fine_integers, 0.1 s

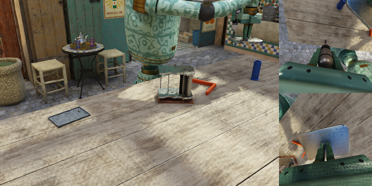R 553 45 241, 0 0 -100, 79 62 0, 7. L 451 240 306, 0 -1 -100, -50 -87 0, 35. Base. Camera 754 -1463 553, -45 79 -42, 87 50 0
55319,4524,24086,-13718,-28238,-9,696,45132,23995,30618,30316,-8036,94,3500,0,0,0

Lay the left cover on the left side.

55233,4532,24163,-13722,-28249,-15,0,45040,23982,30760,30316,-8037,107,43,-2952,-4356,-881
